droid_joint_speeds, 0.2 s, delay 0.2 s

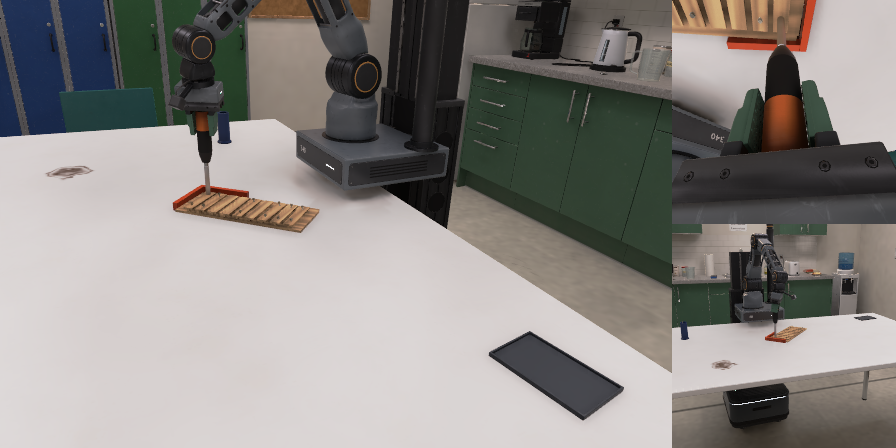R joints -9 22 109 -9 55 -47, 469 38 181, -7 -13 -99, 87 -48 0, 33. Torso joints 480. Base. Camera 726 1208 469, -42 -81 -41, -89 45 3

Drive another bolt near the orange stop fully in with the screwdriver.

[0.00, 0.00, 0.00, 0.00, 0.00, 0.00, 1.00, 0.000, 0.000, 0.000, 0.00]
